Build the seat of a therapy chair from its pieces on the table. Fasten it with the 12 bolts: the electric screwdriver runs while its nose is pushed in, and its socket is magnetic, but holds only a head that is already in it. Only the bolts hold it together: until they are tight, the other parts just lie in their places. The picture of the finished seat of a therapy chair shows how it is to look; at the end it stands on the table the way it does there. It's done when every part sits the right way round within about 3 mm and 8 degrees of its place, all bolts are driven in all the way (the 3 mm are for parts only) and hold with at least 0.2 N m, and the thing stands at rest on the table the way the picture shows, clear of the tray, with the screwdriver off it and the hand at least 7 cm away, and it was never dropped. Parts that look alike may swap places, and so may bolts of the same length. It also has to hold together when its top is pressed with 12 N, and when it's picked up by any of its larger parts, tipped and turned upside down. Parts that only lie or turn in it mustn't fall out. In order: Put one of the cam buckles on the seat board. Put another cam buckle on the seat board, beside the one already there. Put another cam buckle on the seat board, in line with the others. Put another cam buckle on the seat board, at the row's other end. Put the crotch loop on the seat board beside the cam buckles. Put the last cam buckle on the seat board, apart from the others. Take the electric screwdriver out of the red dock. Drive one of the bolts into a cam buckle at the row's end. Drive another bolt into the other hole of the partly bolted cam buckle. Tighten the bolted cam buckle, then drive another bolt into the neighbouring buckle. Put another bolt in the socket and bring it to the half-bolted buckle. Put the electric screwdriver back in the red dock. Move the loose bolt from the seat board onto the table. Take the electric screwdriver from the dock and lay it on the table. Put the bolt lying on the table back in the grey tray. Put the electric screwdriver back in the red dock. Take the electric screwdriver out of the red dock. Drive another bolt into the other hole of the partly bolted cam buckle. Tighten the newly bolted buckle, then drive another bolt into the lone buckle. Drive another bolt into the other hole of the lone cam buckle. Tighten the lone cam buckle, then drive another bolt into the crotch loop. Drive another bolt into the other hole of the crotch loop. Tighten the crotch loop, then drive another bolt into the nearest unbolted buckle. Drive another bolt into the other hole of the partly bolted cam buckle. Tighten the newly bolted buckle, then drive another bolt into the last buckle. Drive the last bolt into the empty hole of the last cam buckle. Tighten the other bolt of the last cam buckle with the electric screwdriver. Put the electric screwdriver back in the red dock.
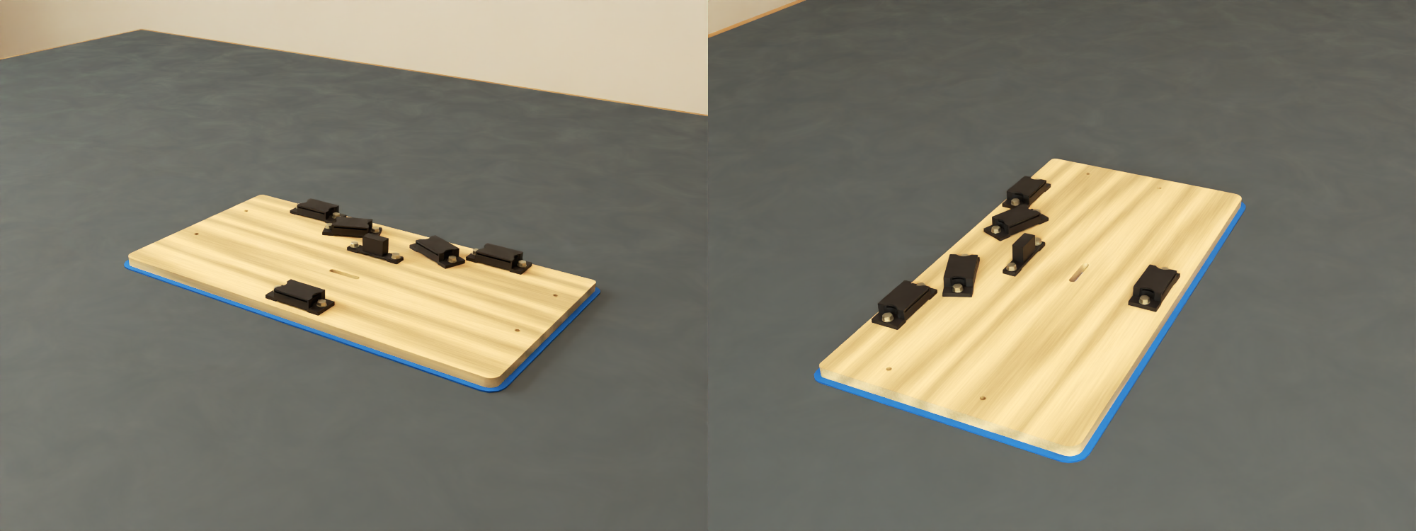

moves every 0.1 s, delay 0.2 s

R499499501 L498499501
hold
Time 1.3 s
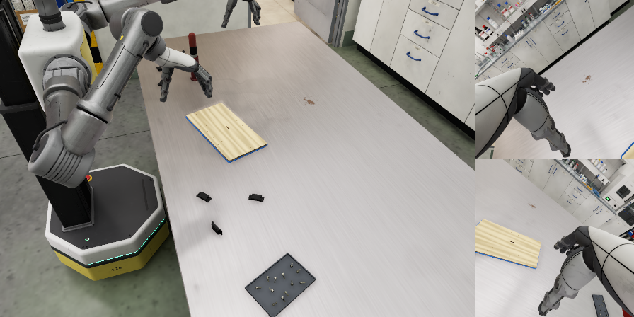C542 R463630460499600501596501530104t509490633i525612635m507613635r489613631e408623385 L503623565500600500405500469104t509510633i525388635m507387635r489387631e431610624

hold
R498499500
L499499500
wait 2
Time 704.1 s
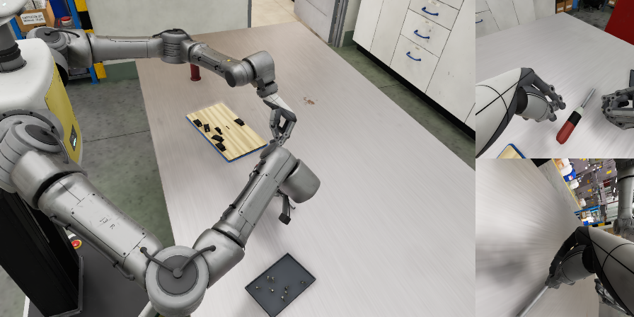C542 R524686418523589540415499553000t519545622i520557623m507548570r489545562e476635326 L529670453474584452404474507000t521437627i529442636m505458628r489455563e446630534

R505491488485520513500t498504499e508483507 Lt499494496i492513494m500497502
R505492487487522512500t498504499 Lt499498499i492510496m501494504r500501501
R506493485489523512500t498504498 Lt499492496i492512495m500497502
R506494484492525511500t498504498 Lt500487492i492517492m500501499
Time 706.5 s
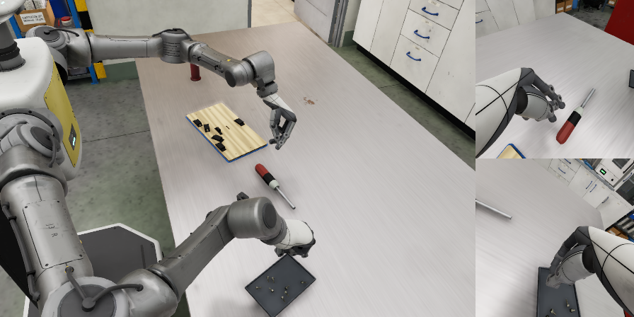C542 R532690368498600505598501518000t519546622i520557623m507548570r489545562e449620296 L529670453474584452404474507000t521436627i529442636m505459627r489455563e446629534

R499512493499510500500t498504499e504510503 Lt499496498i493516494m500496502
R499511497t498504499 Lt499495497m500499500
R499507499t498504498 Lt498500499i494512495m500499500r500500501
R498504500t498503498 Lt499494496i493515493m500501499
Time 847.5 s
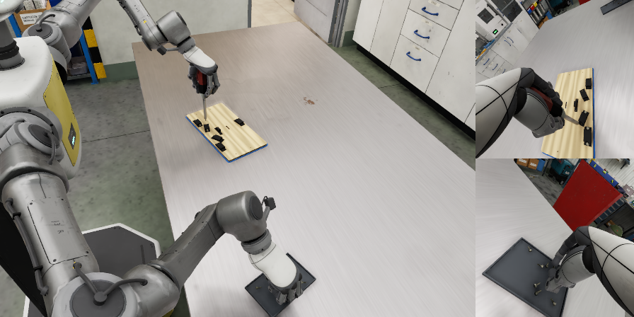C542 R525692349502600503570501428000t518539622i519563624m507547580r489543571e452618298 L471661512497600501407497538019t515470633i526435635m507433634r489454560e386586580

Lt491473490
Lt491473490
Lt491473490m499512494
Lt491473490
Lt491473490
Lt492473490
Lt492473490
Lt492473490
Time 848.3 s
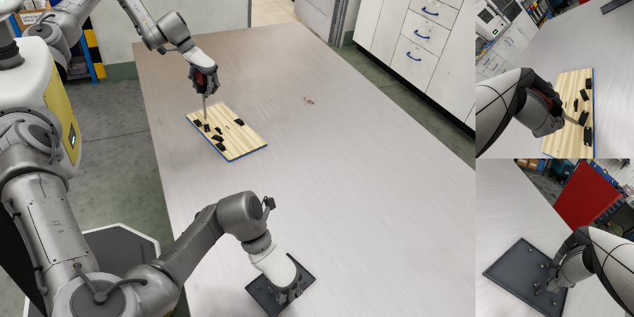C542 R525692349502600503570501428000t518539622i519563624m507547580r489543571e452618298 L471661512497600501407497538019t515470633i526435635m507434634r489454560e386586580

Lt492473490
Lt492473490
Lt491473490
Lt491473490i498513495
Lt491473490
Lt492473490
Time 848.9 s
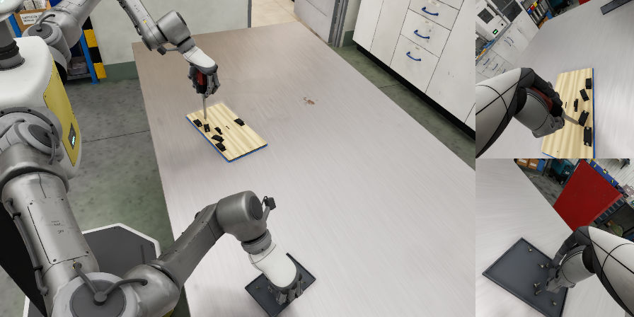C542 R525692349502600503570501428000t518539622i519563624m507547580r489543571e452618298 L471661512497600501407497538019t515470633i526435635m507434634r489454560e386586580

Lt492473491i497511496
Lt492473490
Lt492473490
Lt492473490
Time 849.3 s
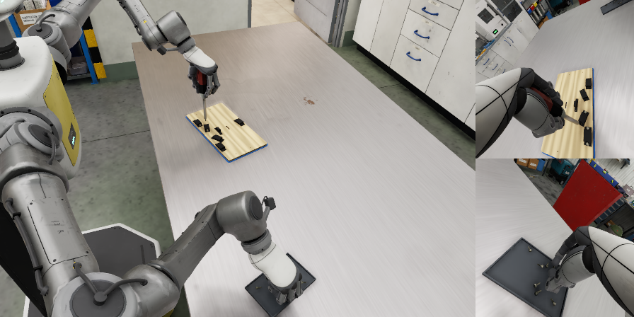C542 R525692349502600503570501428000t518539622i519563624m507547580r489543571e452618298 L471661512497600501407497538019t515470633i527436635m507434634r489454560e386586580

Lt492473490
R500500501 L498500500t492473490
R505502504 L498504499t492473490
R509505507 L498506499t492473490
R509509509 L498507499t492473490
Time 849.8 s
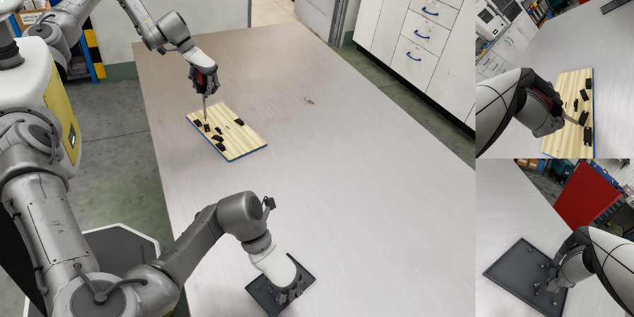C542 R526692349503600504570501428000t518539622i519563624m507547580r489543571e453619299 L471661512497600502407497538019t515470633i527436635m507434634r489454560e386587580

R507510507 L498506499t492473490
R503508504 L497503499t492473490
R500504501 L499500499t492473490
R498501500 L501499498t492473490
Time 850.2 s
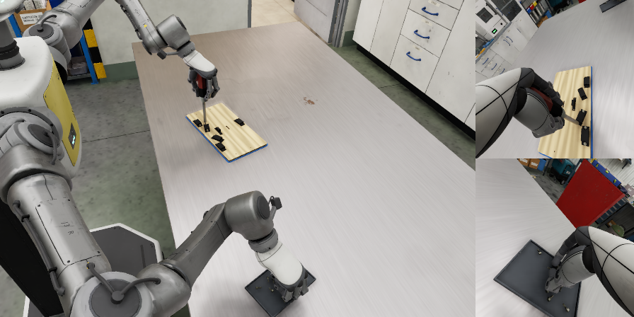C542 R530697352502600503570501428000t518539622i519563624m507547580r489543571e456624301 L470665512497600502407497538019t515470633i527436635m507434634r489454560e387589580

L502499498t492473490
L498499500t492472491i497512496
Ri499500500 L496500500t492473491
R499500500 L499500499t492473490
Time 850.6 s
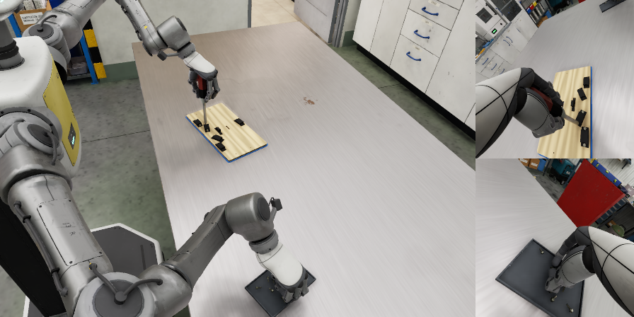C542 R530697352503600503570501428000t518539622i519562624m507547580r489543571e456624301 L471665511497600502407497538019t515470633i527436635m507434634r489454560e388589580

Lt492473490
L499499502t492473490
L498499503t493473490
L501499501t493473490
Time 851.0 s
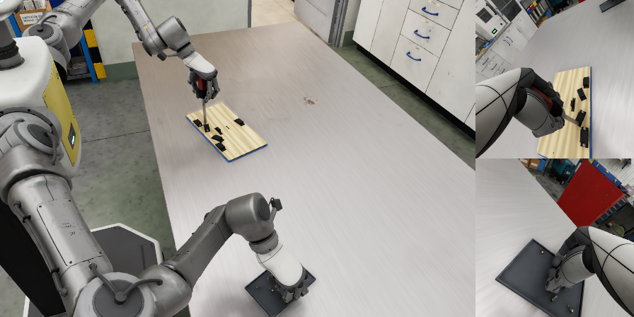C542 R530697352503600503570501428000t518539622i519562623m507547580r489543571e456624301 L471665511497600502407497538019t515470633i527436635m507434634r489454560e388589580

Ri499501501 Lt493473490
L498500500t493473490
L496499500t493473490
Ri499502501 L499499499t493473490
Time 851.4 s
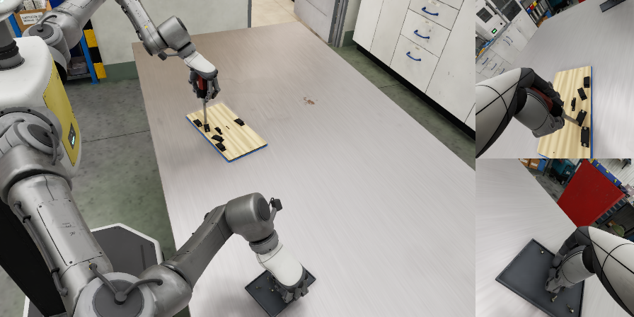C542 R530697352503600503570501428000t518539622i519562623m507547580r489543571e456624301 L471665511497600501407497538019t515470633i527436635m507433634r489454560e388589580

L502499498t493473490
L500499499t493473490
L498499500t493473490
Lt493473490
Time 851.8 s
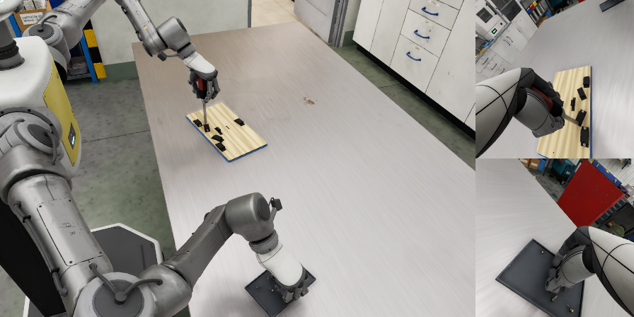C542 R530697352503600503570501428000t518539622i519562623m507547580r489543571e456624301 L471665511497600502407497538019t515470633i527436635m507434634r489454560e388590580

Lt493473490
Lt493473490
Lt493473490
Lt493473490
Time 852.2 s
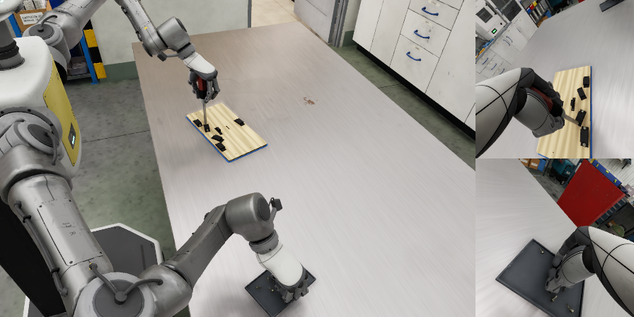C542 R530697352503600503570501428000t518539622i519562623m507547580r489543571e456624301 L471666511497600502407497538019t515470633i527436635m507433634r489454560e388590580

Lt493473490
Ri499502502 Lt493473490
Lt493473490
Lt493473490
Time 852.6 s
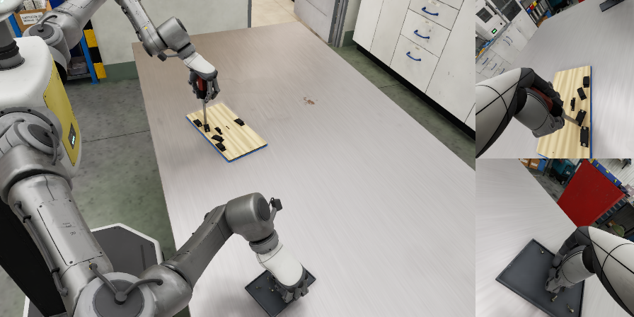C542 R530697352503600503570501428000t518539622i519562623m507547580r489543571e456624301 L471666511497600502407497538019t515470633i527436635m507433634r489454560e388590580

Lt493473490
Lt493473490
Lt493473490
Lt494473490
Lt494473490
Lt494473490
Ri499503501 Lt494473490
Lt494473490
Lt494473490
Lt494473490
Lt494473490
Lt494473490i496512495
Lt494473490
Lt494473490i497513495
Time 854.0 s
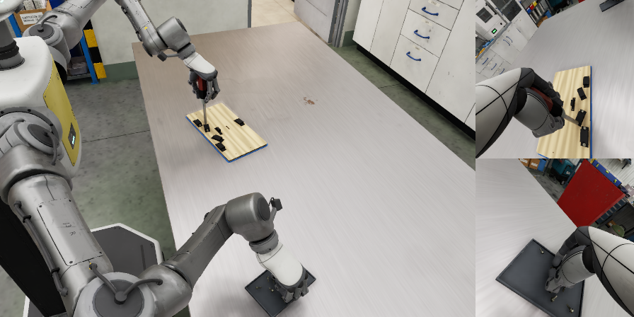C542 R530697352503600503570501428000t518539622i519563624m507547580r489543571e456624301 L471666511497600502407497538019t515470633i527436635m507433634r489454560e388590580

Lt494473491
Lt494473490
Lt494473490
Lt494473490
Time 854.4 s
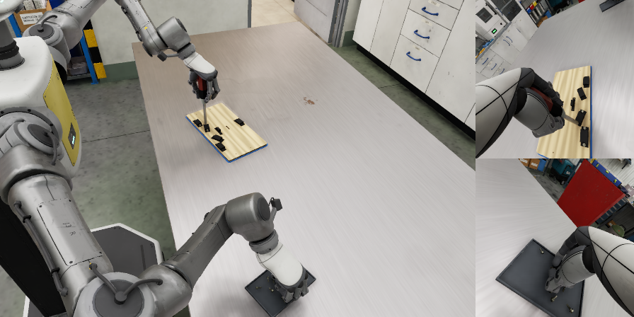C542 R530697352503600503570501428000t518539622i519563624m507547580r489543571e456624301 L471665511497600501407497538019t515470633i527436635m507433634r489454560e388590580

Lt494473490
Lt494473490
Lt494473490
Lt494473490
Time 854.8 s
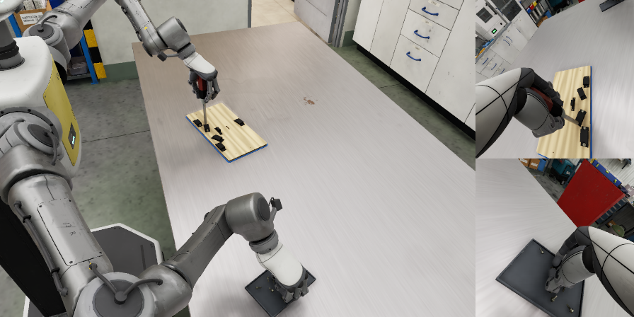C542 R530697352503600503570501428000t518539622i519563624m507547580r489543571e456624301 L471666511497600502407497538019t515470633i527436635m507433634r489454560e388590580

Lt494473490
Lt494473490
Lt494473490
Lt495473490
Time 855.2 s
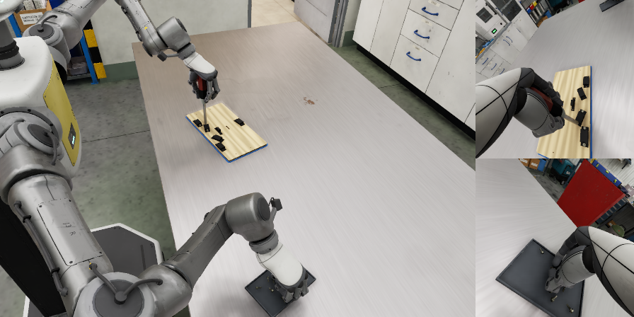C542 R530697352503600503570501428000t518539622i519563624m507547580r489543571e456624301 L471666511497600502407497538019t515470633i527436635m507433634r489454560e388590580

Lt495473490
Lt495473490
Lt495473490
Lt495473490
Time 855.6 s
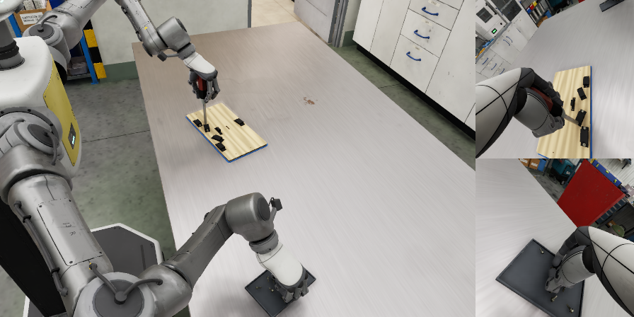C542 R530697352503600503570501428000t518539622i519563624m507547580r489543571e456624301 L471666511497600502407497538019t515470633i527436635m507433634r489454560e388590580

Lt495473490
Lt495473490
Lt495473490
Ri499502502 Lt495473490
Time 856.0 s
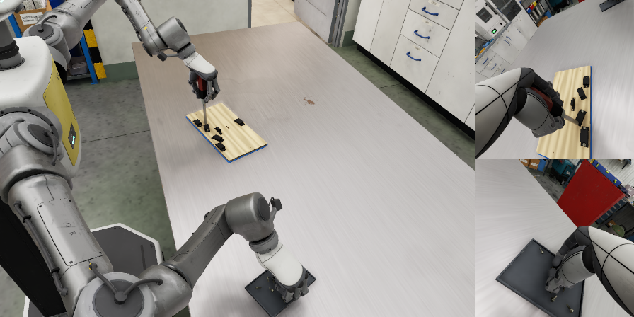C542 R530697352503600503570501428000t518539622i519563624m507547580r489543571e456624301 L471666511497600502407497538019t515470633i527436635m507433634r489454560e388590580

Lt495473490
Lt495473490
Lt495473490
Lt495473490
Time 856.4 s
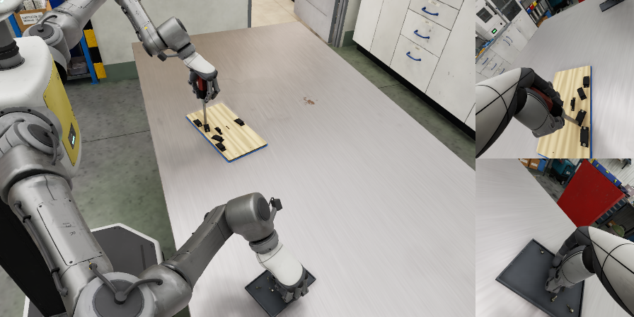C542 R530697352503600503570501428000t518539622i519562624m507547580r489543571e456624301 L471665511497600502407497538019t515470633i527436635m507433634r489454560e388590580

Lt495473490
Lt495473490
Lt495473490
Lt495473490
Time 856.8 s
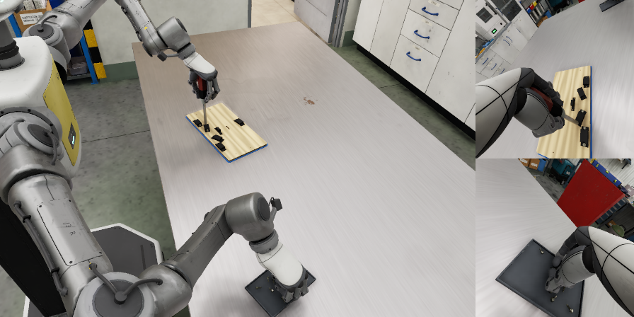C542 R530697352503600503570501428000t518539622i519562624m507547580r489543571e456624301 L471666511497600502407497538019t515470633i527436635m507433634r489454560e388590580

Ri499503501 Lt495473490
Lt495473490
Lt495473490
Lt495473490
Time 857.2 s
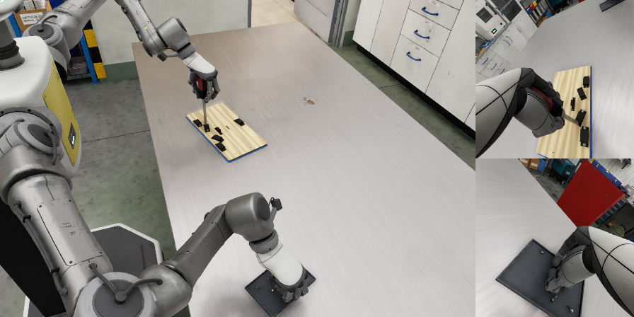C542 R530697352503600503570501428000t518539622i519562624m507547580r489543571e456624301 L471666511497600502407497538019t515470633i527436635m507433634r489454560e388590580

Lt496473490
Lt496473490
Lt496473490
Lt496473490
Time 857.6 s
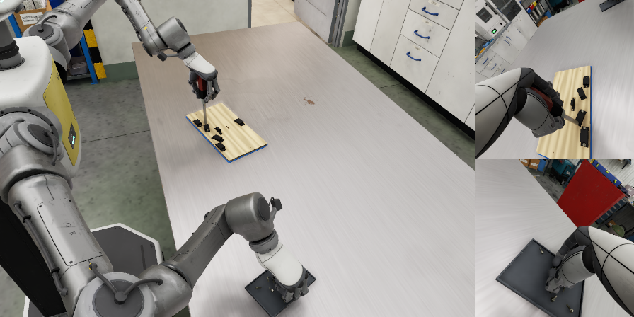C542 R530697352503600503570501428000t518539622i519563624m507547580r489543571e456624301 L471666511497600502407497538019t515470633i527436635m507433634r489454560e388590580

Rt500503500i500499501 L499499500t496473490
R499502500t501505500i501495500 L499500501t496473490i496513495
Rt501505500 L498500501t496473490
R499502500t501505500i501495500 L498501500t496473491
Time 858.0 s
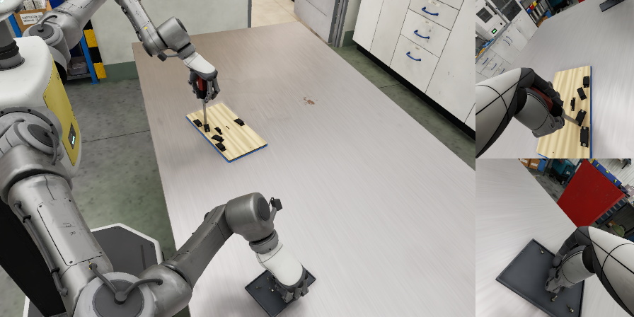C542 R530697352503600503570501428000t518540623i519562624m507547580r489543571e456624301 L471666511497600502407497538019t515470633i527436635m507433634r489454560e388590580

Rt500501499i499500500 Lt496473491
Rt500504499i500497499m500500498r500501499 L502499499t496473491
Rt500505498i500497498m500500496r500500497 L503499499t496472490
Rt500504499 L499499499t496472490
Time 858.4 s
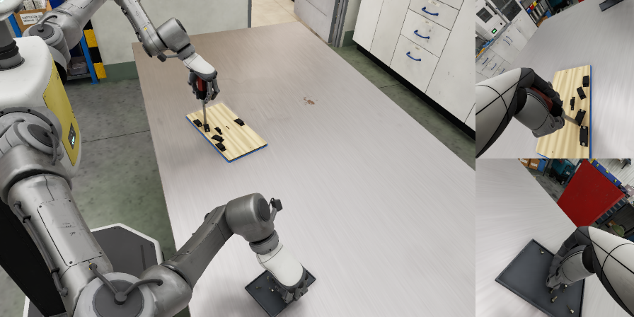C542 R530698352503600503570501428000t519545622i520557623m507547580r489543571e456625301 L470666511497600501407497538019t515470633i526435635m507434634r489454560e388590580

Rm500500497r500500497 L496499500t496472490
Rm500500497r500500497 L499499499t496472490
Rm500500497r500500497 Lt496472490
Rm500500497r500500497 L499498501t496472490
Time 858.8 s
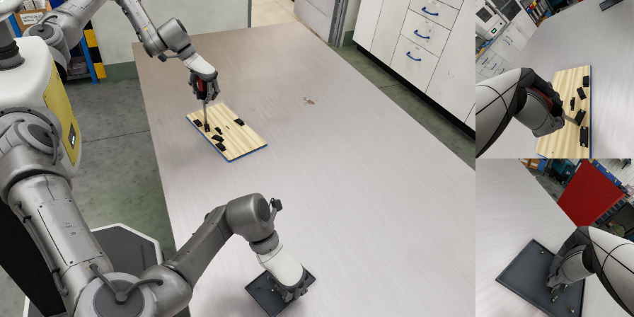C542 R530698352503600503570501428000t519545622i520557623m507547576r489543568e456625301 L471666511497600502407497538019t515470634i526435635m507434634r489454560e388590580

Rm500500497r500501497 L498498502t496472490m499511495
Rt500504499m500500497 L501499501t496472490
Rt500504499m500500497r500501498 L502499499t496472490
Rt500504499m500501498r500501499 L499499500t496472490
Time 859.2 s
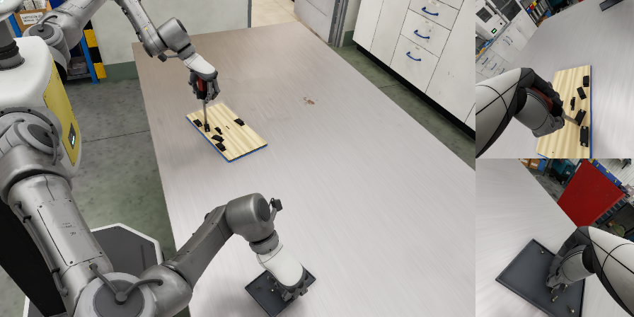C542 R530698352503600503570501428000t519545622i520557623m507547572r489544564e456625301 L471666512497600501407497538019t515470634i526435635m507434634r489454560e388590580

Rt500504499r500501499 L496499500t496472490
Rt500504498 L498499499t496472490
Rt500504499 L502500499t496472490
Rt500504499 L501500500t496472490
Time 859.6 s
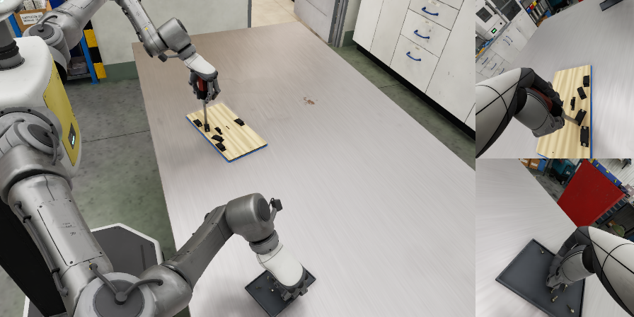C542 R530698352503600503570501428000t519545622i520557623m507548570r489545562e456625301 L471666511497600501407497538019t515470634i526435635m507434634r489454560e388590580

Rt500504499 L498500500t496472490
Rt500504498 Lt496472490
Rt500504499 Lt496472490
Rt500504499 Lt496472490
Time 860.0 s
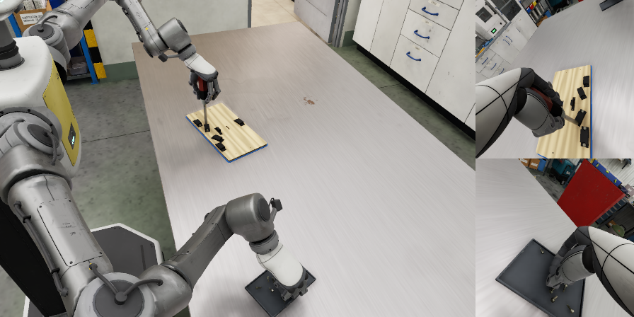C542 R530698352503600504570501428000t519545622i520557623m507548570r489545562e456625301 L471666511497600502407497538019t515470633i526435635m507434634r489454560e388590580

Rt500504499 Lt496472490
Rt500504499 Lt496472490
Rt500504498 Lt496472490
Rt500504498 Lt495472490
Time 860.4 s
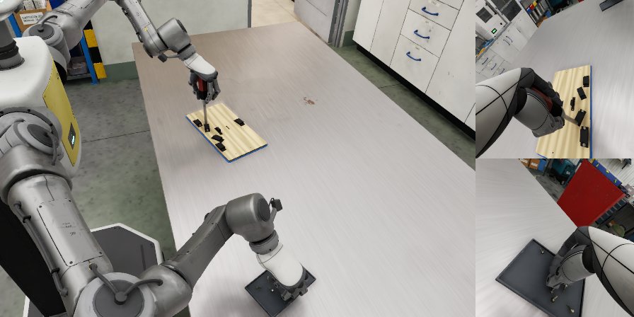C542 R530698352503600504570501428000t519545622i520557623m507548570r489545562e456625301 L471666511497600502407497538019t515470633i526435635m507434634r489454560e388590580

Rt500504499 Lt495472490
Rt499504499 Lt495472490
Rt499504499 Lt495472490
Rt499504498 Lt495472490
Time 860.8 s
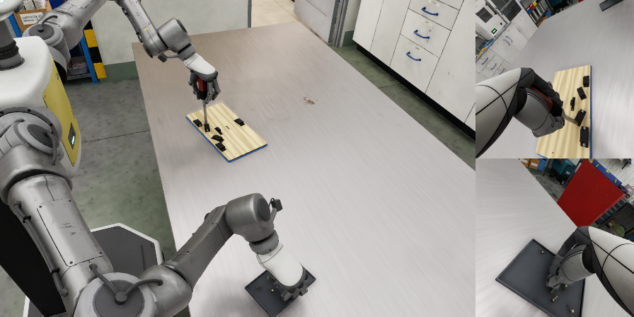C542 R530698352503600504570501428000t519545622i520557622m507548570r489545562e456625301 L471666511497600502407497538019t515470633i526435635m507434634r489454560e388590580

Rt499504498 Lt495472490
Rt499504499 Lt495472490
Rt499504499 Lt495472490
Rt499504499 Lt495472490
Rt499504498 Lt495472490
Rt499504498 Lt495472490
